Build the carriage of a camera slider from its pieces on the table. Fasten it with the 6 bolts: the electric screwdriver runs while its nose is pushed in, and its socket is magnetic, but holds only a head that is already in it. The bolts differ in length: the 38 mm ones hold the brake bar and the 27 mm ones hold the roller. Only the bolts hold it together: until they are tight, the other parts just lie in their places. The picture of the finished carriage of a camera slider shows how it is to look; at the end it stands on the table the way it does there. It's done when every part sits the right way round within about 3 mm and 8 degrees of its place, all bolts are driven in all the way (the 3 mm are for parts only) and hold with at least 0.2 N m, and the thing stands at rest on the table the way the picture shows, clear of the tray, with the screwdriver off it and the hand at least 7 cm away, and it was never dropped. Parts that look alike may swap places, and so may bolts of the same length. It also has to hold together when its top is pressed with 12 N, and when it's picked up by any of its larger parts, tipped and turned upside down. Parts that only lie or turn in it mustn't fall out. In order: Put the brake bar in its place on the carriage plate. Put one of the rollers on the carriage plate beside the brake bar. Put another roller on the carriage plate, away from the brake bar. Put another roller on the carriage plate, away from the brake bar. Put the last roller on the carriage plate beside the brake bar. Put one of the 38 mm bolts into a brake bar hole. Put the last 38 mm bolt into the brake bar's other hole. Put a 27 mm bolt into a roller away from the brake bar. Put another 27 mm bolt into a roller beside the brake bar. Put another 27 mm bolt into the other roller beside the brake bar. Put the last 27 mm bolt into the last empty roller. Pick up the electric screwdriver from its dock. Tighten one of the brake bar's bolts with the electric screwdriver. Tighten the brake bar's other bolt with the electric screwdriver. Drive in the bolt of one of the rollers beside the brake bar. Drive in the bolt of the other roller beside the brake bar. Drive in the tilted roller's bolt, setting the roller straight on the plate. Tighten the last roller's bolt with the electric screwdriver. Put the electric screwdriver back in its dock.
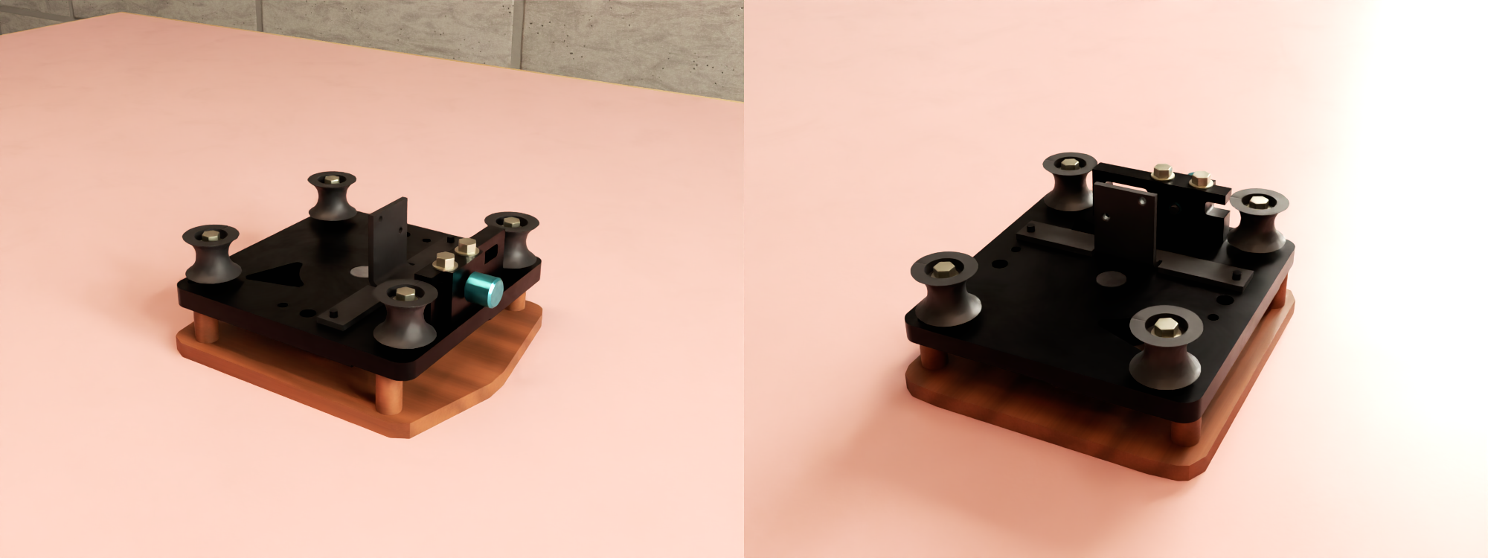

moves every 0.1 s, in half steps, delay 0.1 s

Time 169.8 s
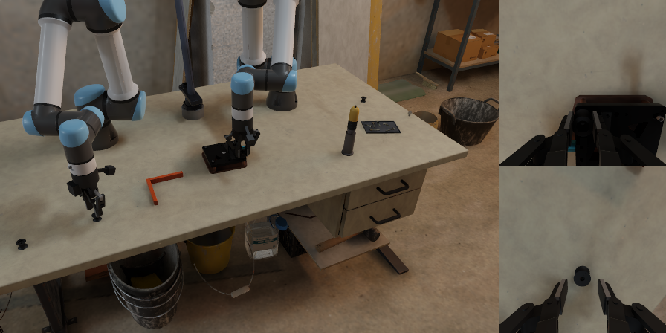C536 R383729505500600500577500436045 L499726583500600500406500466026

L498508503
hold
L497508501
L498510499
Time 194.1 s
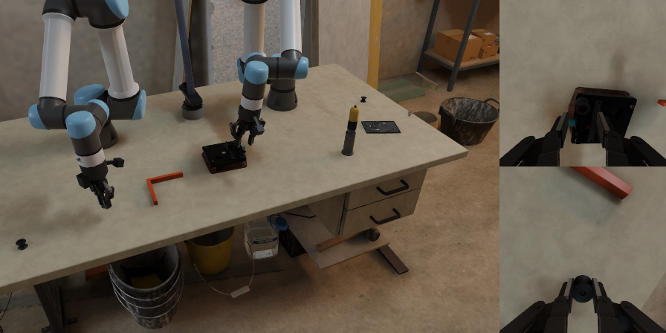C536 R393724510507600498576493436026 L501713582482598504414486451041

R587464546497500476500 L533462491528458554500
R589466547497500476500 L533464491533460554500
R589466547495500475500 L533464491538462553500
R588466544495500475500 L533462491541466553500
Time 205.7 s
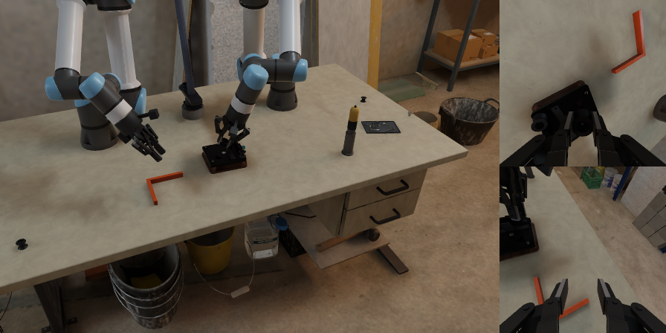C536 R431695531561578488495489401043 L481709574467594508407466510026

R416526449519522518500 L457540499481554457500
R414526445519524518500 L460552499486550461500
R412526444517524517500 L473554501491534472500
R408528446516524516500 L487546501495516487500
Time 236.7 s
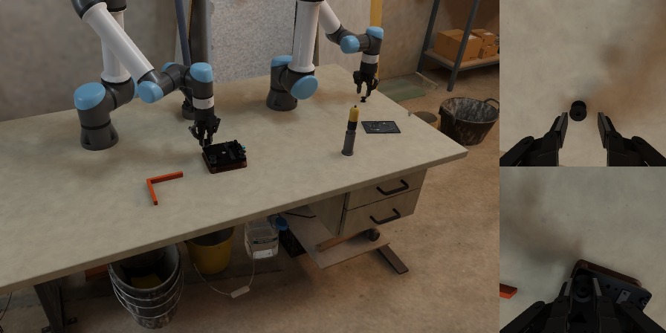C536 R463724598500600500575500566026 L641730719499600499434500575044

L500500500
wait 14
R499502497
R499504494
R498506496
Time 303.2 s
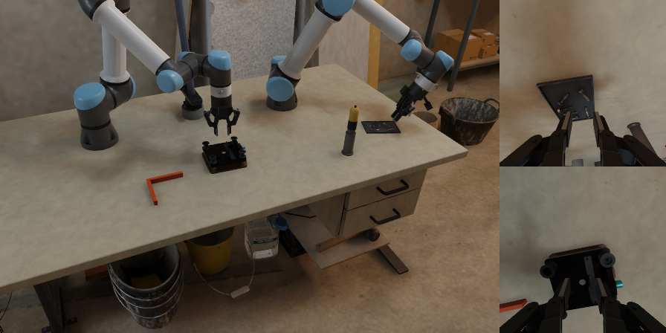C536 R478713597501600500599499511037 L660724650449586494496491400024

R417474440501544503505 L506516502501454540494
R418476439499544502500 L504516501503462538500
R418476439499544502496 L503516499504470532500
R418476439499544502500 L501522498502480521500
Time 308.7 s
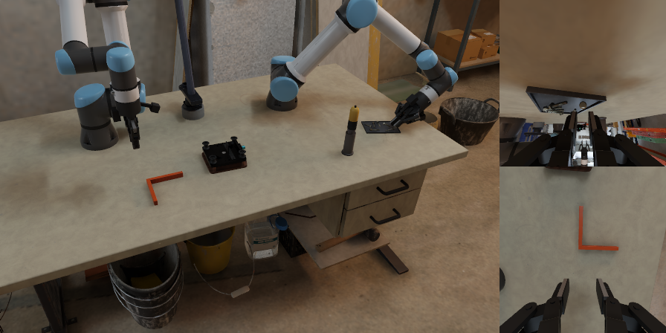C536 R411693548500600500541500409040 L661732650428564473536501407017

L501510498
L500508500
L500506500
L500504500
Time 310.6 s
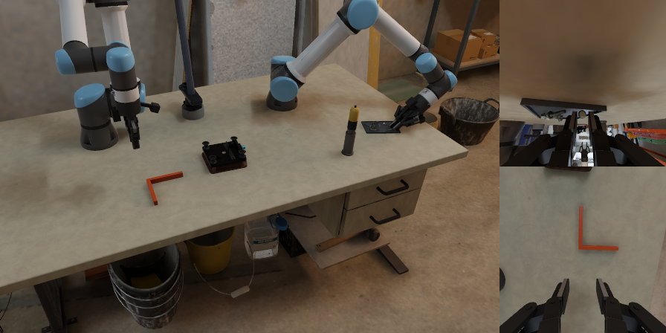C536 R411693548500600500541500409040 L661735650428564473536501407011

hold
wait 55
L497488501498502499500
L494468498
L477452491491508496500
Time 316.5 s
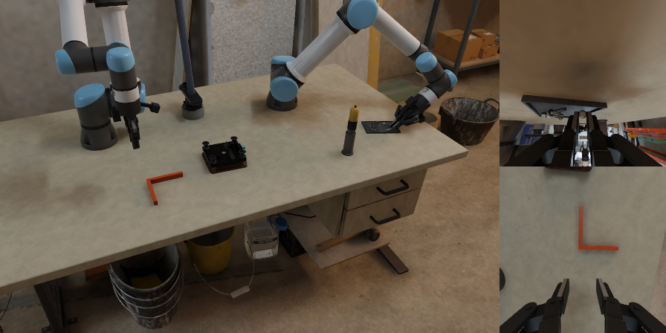C536 R411693548500600500541500409040 L660732650428564473535500406011

L447448482480518491500
L425456475473526486500
L415468468470532484500
L411474467468534483500
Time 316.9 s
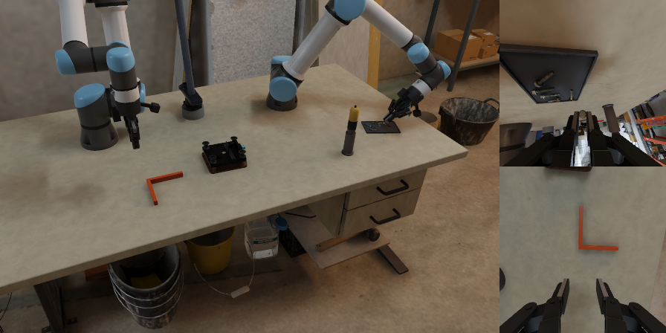C536 R411693548499600500541500409040 L646723645429566474517479404011

L408474468466534482500
L410474469465532483500
L408474468467534484500
L407472465468534483500
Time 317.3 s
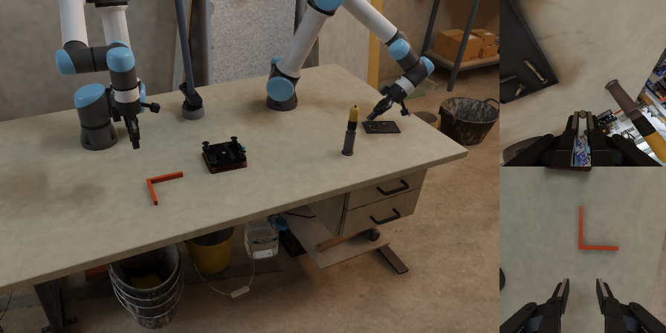C536 R411693548499600500541500409040 L625717637431568474488455412011

L407472465468534483500
L406472467468534483500
L406472467467536484500
L409474466470536484500
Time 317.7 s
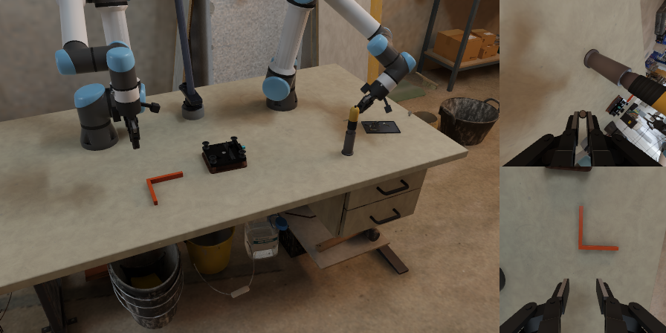C536 R411693548499600500541500409040 L607712631434571475463440429011

L409478463470534484500
L410480464469534486500
L411482467469536486500
L408486468470538484500
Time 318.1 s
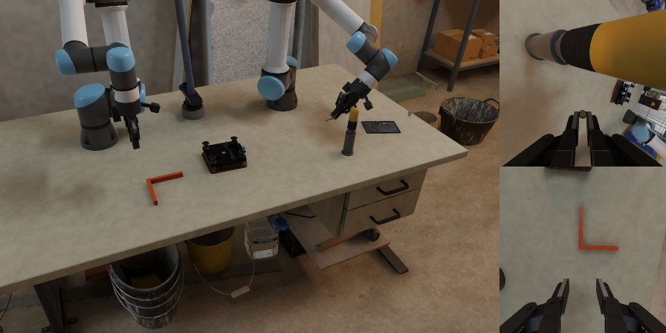C536 R411693548499600500541500409040 L587707623436573476440432458011

L406488467468536483500
L408490468468536483500
L408490468469538486500
L409492466469538486500
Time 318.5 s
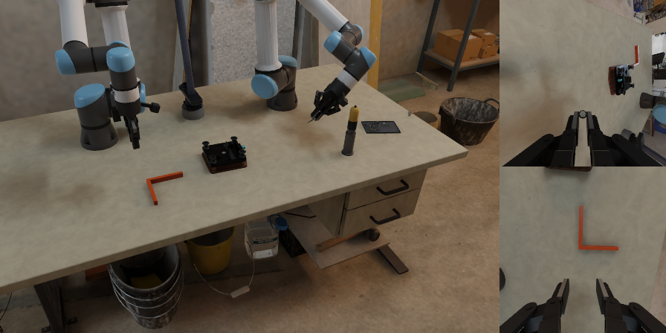C536 R411693548499600500541500409040 L566705616438575477424436494011

L409492466470538484500
L407494465470538484500
L407496465469538486500
L405498466469540486500
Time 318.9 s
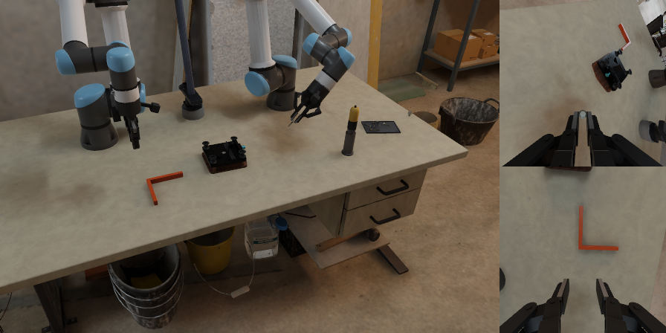C536 R411693548499600500541500409040 L546704609441577478420448531011

L405498468470538484500
L406496467471538485500
L406496464471540485500
L407498462470540487500
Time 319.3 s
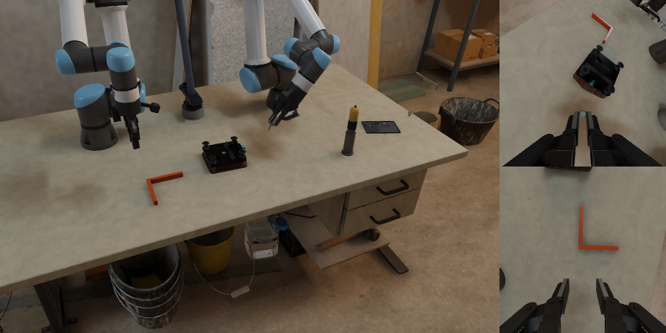C536 R411693548499600500541500409040 L525703601444580479430468564011

L407498465470540487500
L411502467473538486500
L418510467475534487500
L438522477481526492500
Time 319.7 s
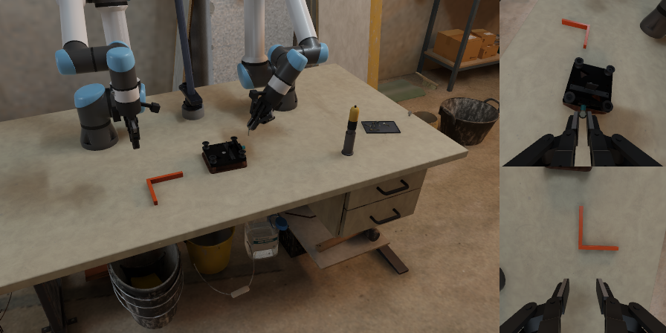C536 R411693548499600500541500409040 L503704593447582479454492588011

L469530488490512498500
L493526495
L501514498499500502500
hold
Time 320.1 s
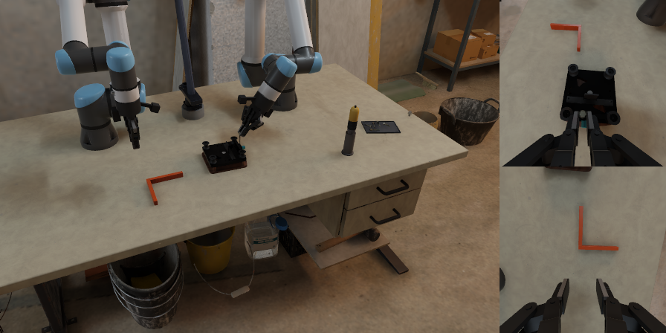C536 R411693548500600500541500409040 L498709592446582479459497591011

hold
hold
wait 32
L501504498
L501514498
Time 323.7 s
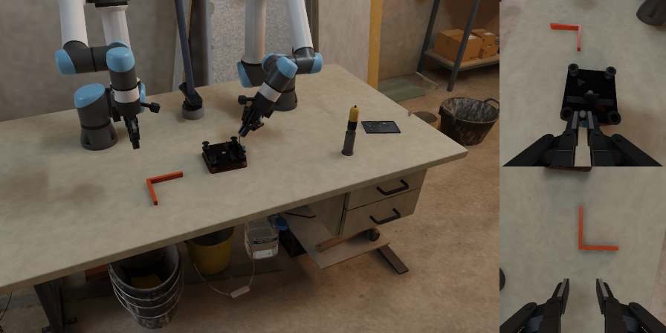C536 R411693548500600500541500409040 L499709592446582479459497591011

L499520497
L501518496
L499512497
hold
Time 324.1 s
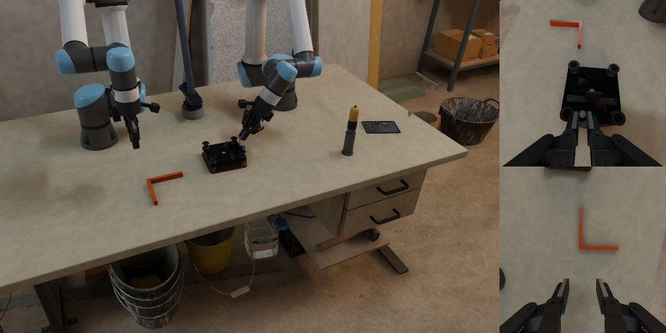C536 R411693548500600500541500409040 L499713591446582479459497591011

L500502500
hold
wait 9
L499498502
hold
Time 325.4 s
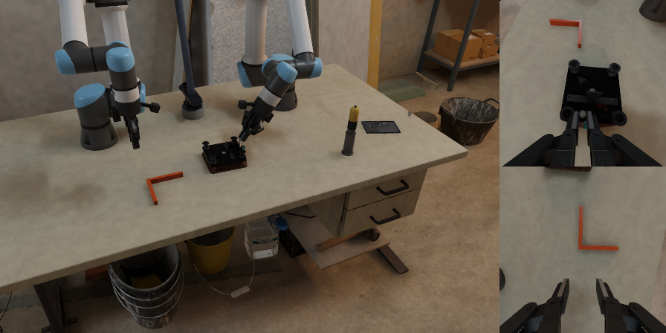C536 R411693548500600500541500409040 L499713591446582479459497591011

hold
L502502501
L502504501
L500504500
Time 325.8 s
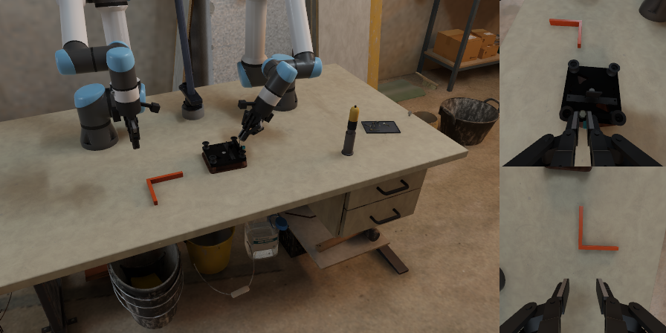C536 R411693548500600500541500409040 L499713591446582479459497591011

L500504500
L500506500
L500508500
L500510500
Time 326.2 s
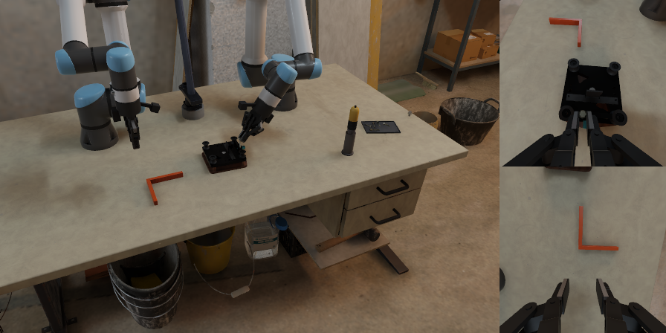C536 R411693548500600500541500409040 L499715591446582479459497591011

L498510499
L500510500
L500510500
L500510500
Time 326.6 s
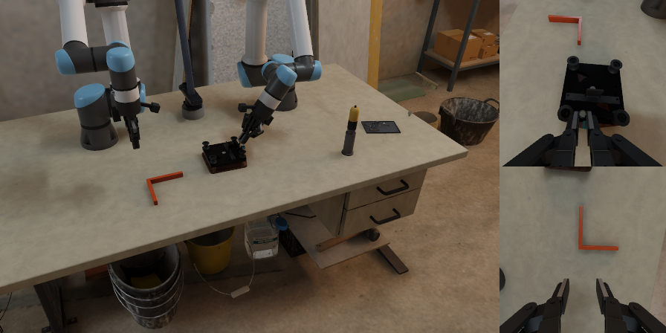C536 R411693548500600500541500409040 L499717591446582479459497591011

L500510500
L500510500
L501510498
L501508498
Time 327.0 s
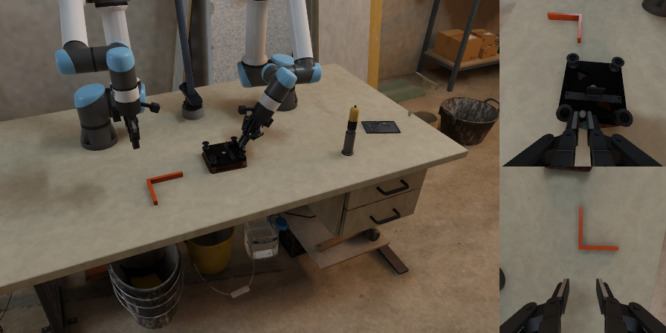C536 R411693548500600500541500409040 L499719591446582479459497591011

L500506500
hold
hold
hold
hold
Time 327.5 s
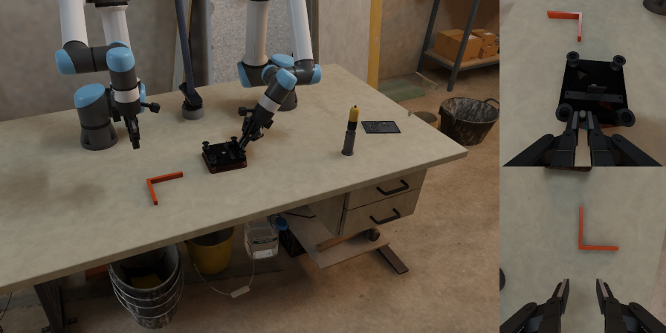C536 R411693548500600500541500409040 L499720591446582479459497591011

L500498500500500500514
L500500500500500500506
L500500500
hold
hold
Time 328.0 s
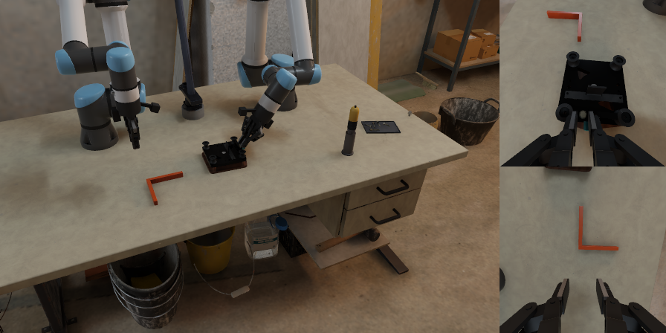C536 R411693548500600500541500409040 L499720591446582479459497591017

hold
hold
hold
hold
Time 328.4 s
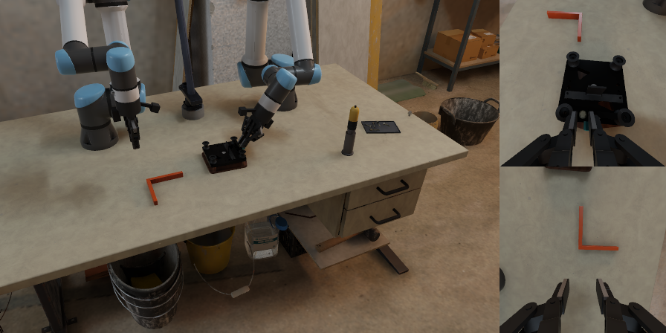C536 R411693548500600500541500409040 L499720591446582479459497591017

hold
hold
hold
hold
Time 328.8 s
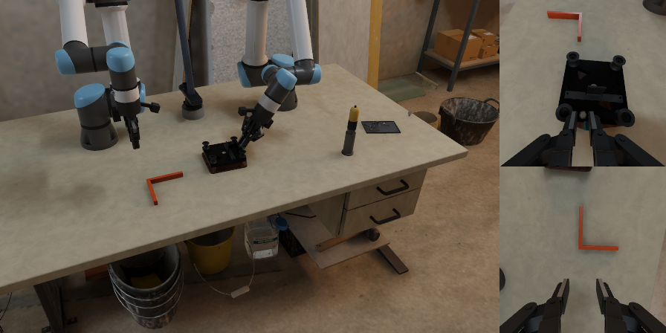C536 R411693548500600500541500409040 L499720591446582479459497591017

hold
hold
hold
hold
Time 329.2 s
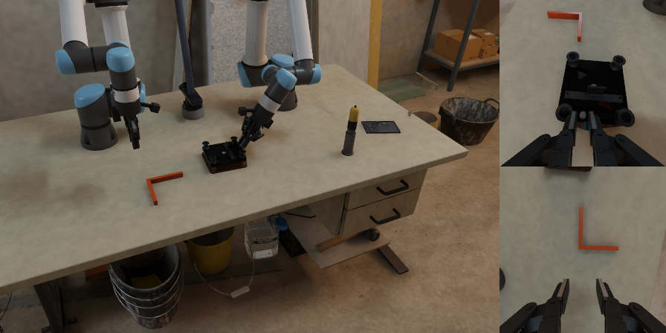C536 R411693548500600500541500409040 L499720591446582479459497591017

hold
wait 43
L500498500
L503482502501500498500
L510464507501500496500
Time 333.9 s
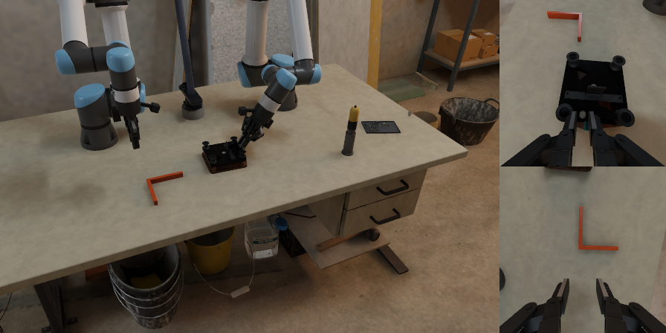C536 R411693548500600500541500409040 L499720592446582479459497591017

L537464516501500488500
L572476530503502478500
L589490537503502471500
L593500538503502468500
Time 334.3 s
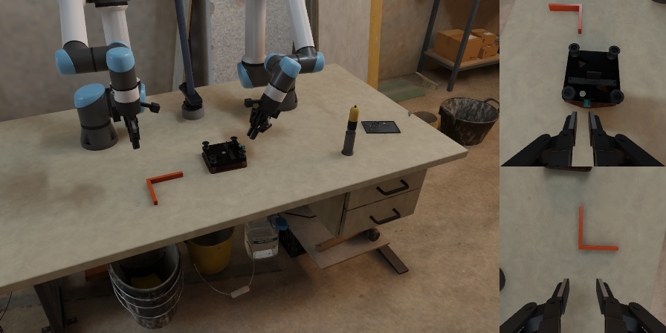C536 R411693548500600500541500409040 L512713597458589480460502591017

L595508542504504469500
L598514544506504467500
L599514540506502467500
L600512538506502467500
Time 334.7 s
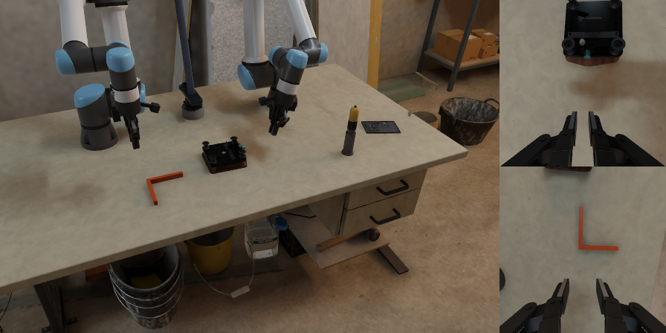C536 R411693548500600500541500409040 L530715605476595482463508592017

L599510540507502466500
L598508541507502466500
L600508542506502467500
L599506540506502467500
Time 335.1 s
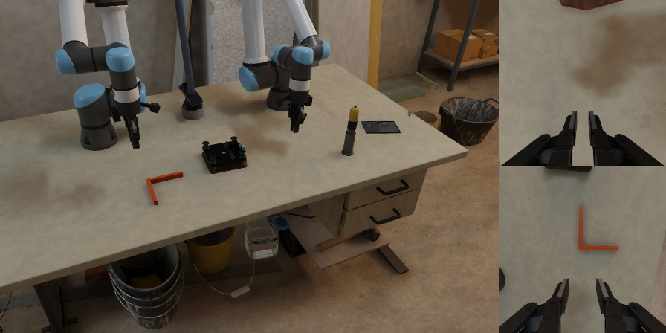C536 R411693548500600500541500409040 L552717614498599486467513593017

L597508538507502466500
L598508541507504466500
L598510541507504466500
L601510541507502466500
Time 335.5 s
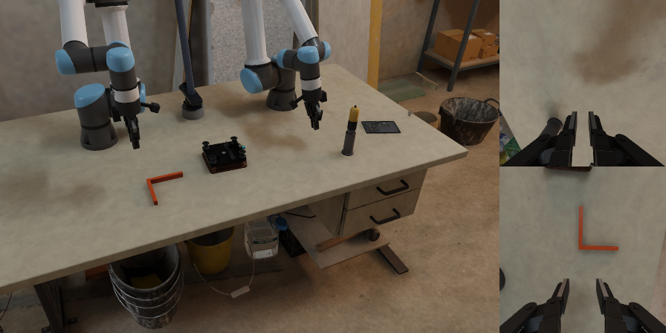C536 R411693548500600500541500409040 L573718622520597489473516595017

L601510541506502467500
L601510541507502469500
L601510541508500467500
L599510540507500466500
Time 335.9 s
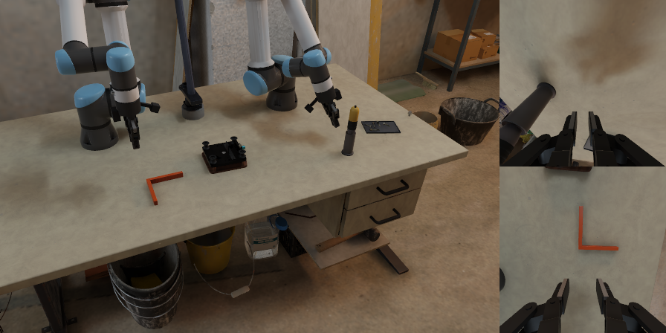C536 R411693548500600500541500409040 L595720631541591493478517596017

L596510540507502466500
L599510540508502467504
L599510540508502467500
L599510540508502467497
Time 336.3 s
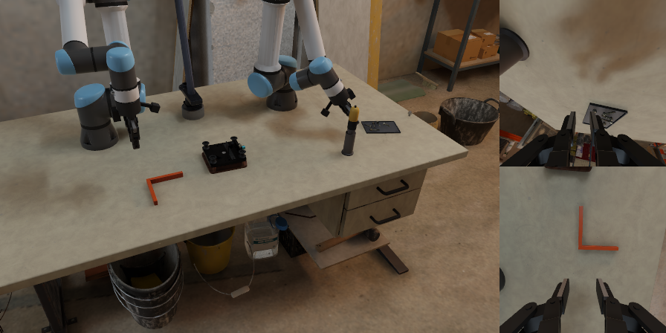C536 R411693548500600500541500409040 L617722640561579497484517597021

L590518538507500469500
L580530536505500472500
L553536525504500481500
L524538512502500490500
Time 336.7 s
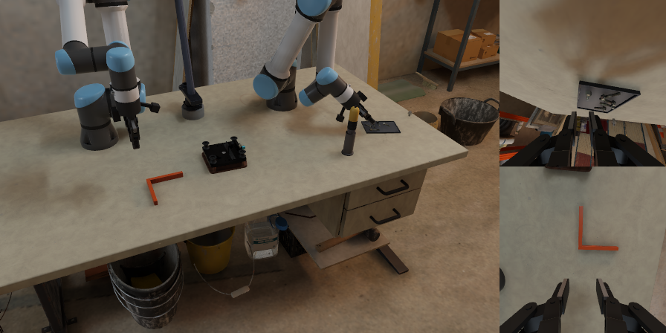C536 R411693548500600500541500409040 L635727648574567499488515598018

L508528503
R500500500
hold
hold
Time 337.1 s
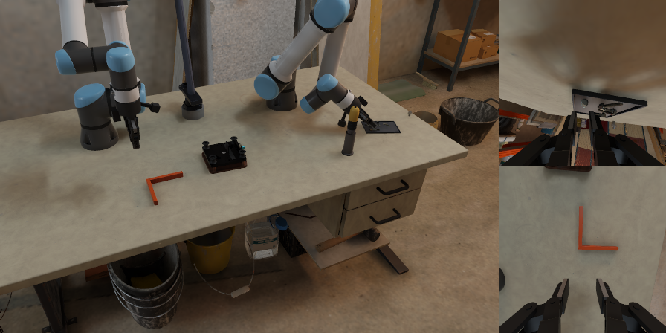C536 R411693548500600500541500409040 L637731648576564500488515598018

hold
R500500500
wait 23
L497502501
L497506501501498498500
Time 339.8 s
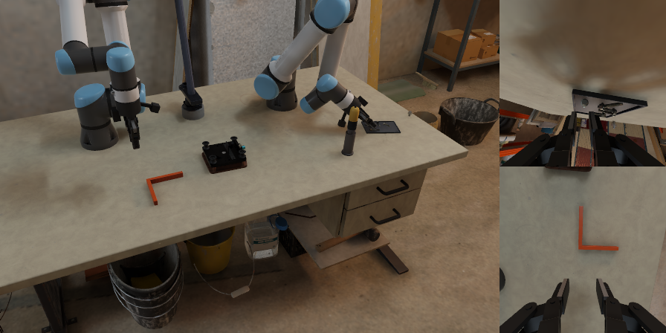C536 R411693548500600500541500409040 L636731648577564500488515598018

L497510501
L497512501
L498510499
L500510500
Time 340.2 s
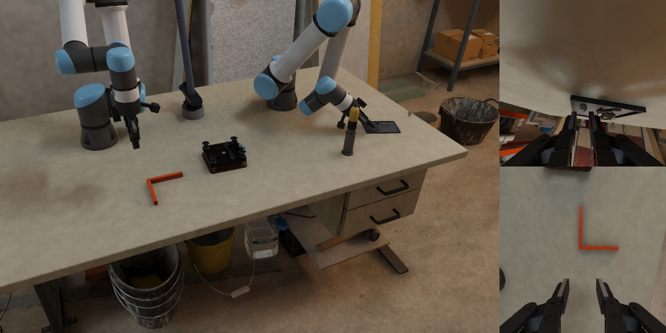C536 R411693548500600500541500409040 L636733648577564501487514598018

L500508500
L500506500
L500504500
L500500500
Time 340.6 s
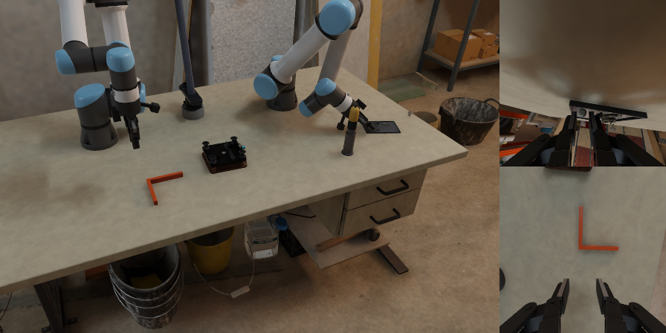C536 R411693548500600500541500409040 L636735648577564501488514598018

hold
hold
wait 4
L500500500500500500482
hold
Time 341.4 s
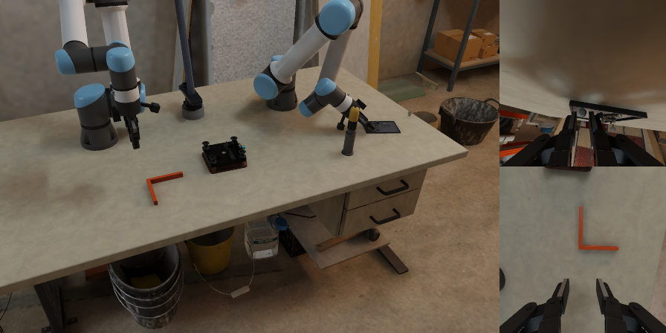C536 R411693548500600500541500409040 L636735648577564501488514598018

hold
hold
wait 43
L500494500
L496476499499500502500
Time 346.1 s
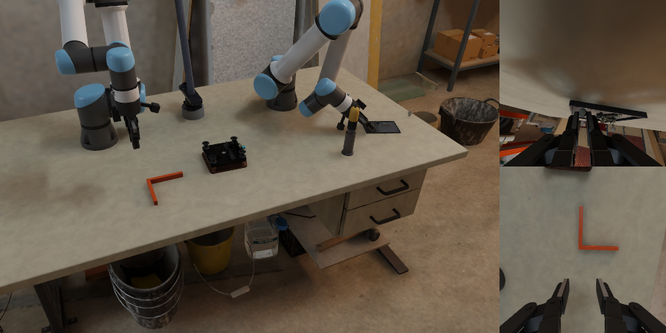C536 R411693548500600500541500409040 L636734648577564501488514598011

L483458493497498508500
L453454480494494520500
L426460470491492530500
L406470467492490536500
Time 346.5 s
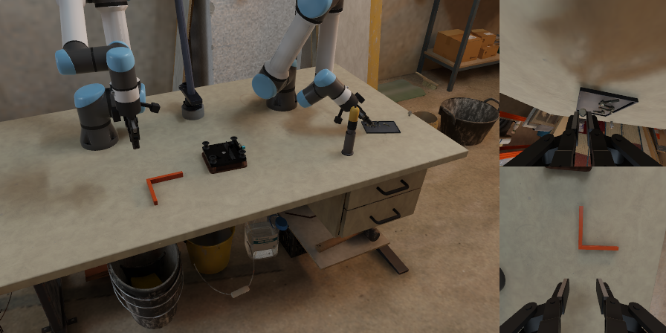C536 R411693548499600500541500409040 L629726645572570500484517597011

L397478465493488539500
L398482468491488540500
L398482468491488540500
L398484468491486540500
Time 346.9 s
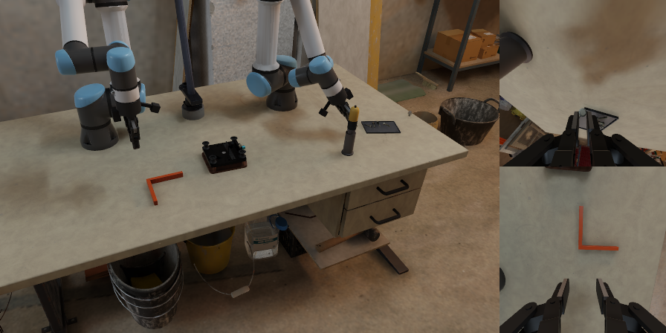C536 R411693548499600500541500409040 L607722638551586500471517594011

L399484467494486540500
L400484465494486540500
L400484465493486539500
L402484466490486535500
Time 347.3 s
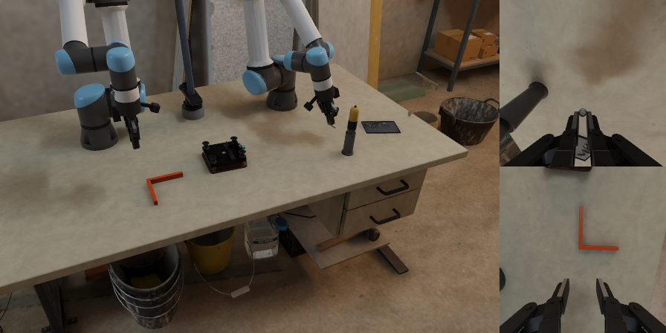C536 R411693548499600500541500409040 L585718631526596501457511589011

L402484466490486532500
L401484463490486532500
L403484462488486531500
L404484460488486528500
